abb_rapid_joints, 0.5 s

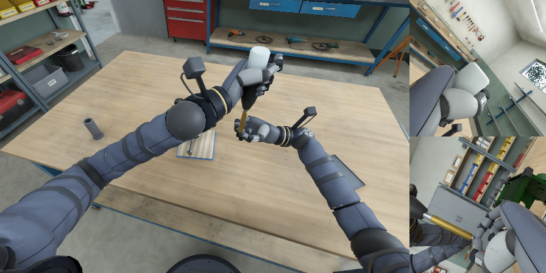R joints 29 26 -30 82 133 -72 12, 469 -42 252, -68 70 22, 72 69 0, 0, tips 17 38 107, 19 51 108, 6 45 63, -10 43 56, -22 41 51. L joints 47 20 -52 126 7 -41 128, 474 -111 442, 7 -99 7, -99 -8 -15, 0, tips 37 -65 102, 19 -34 73, 6 -33 72, -9 -28 69, -21 -28 68. Torso joints 690. Base. Head 7 50. Camera 127 10 636, 64 8 -77, 12 -99 0
T_ROB_R: MoveAbsJ [29.0,25.6,-29.8,82.0,133.4,-72.4,11.6], vmax, fine, tool0;
T_ROB_R: g_MoveTo 0.0;
T_ROB_R: Set_thumb [16.9,37.9,106.6];
T_ROB_R: Set_index [19.1,50.7,108.4];
T_ROB_R: Set_middle [6.4,45.3,62.7];
T_ROB_R: Set_ring [-9.7,42.6,55.9];
T_ROB_R: Set_little [-21.6,41.4,51.0];
T_ROB_L: MoveAbsJ [46.7,20.2,-51.8,125.6,7.3,-41.3,128.3], vmax, fine, tool0;
T_ROB_L: g_MoveTo 0.0;
T_ROB_L: Set_thumb [36.7,-65.4,101.5];
T_ROB_L: Set_index [19.5,-34.2,72.9];
T_ROB_L: Set_middle [5.5,-32.8,72.4];
T_ROB_L: Set_ring [-8.8,-28.2,68.8];
T_ROB_L: Set_little [-21.1,-27.6,67.6];
Set_torso [689.5];
Set_base [0.0,0.0,0.0];
Set_head [7.0,50.0];

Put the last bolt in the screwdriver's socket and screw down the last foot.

T_ROB_R: MoveAbsJ [17.3,29.1,-24.6,97.4,128.2,-51.5,12.9], vmax, fine, tool0;
T_ROB_R: Set_thumb [20.0,53.7,96.5];
T_ROB_R: Set_index [22.4,37.5,99.0];
T_ROB_R: Set_middle [6.3,44.6,63.0];
T_ROB_R: Set_ring [-9.9,42.0,56.1];
T_ROB_R: Set_little [-20.9,41.3,51.3];
T_ROB_L: MoveAbsJ [40.7,8.7,-51.7,126.8,-15.4,-59.6,128.9], vmax, fine, tool0;
T_ROB_L: Set_thumb [34.1,-74.2,96.4];
T_ROB_L: Set_index [21.7,-44.3,52.9];
T_ROB_L: Set_middle [5.5,-44.8,55.5];
T_ROB_L: Set_ring [-10.2,-42.4,50.5];
T_ROB_L: Set_little [-22.8,-40.7,46.7];
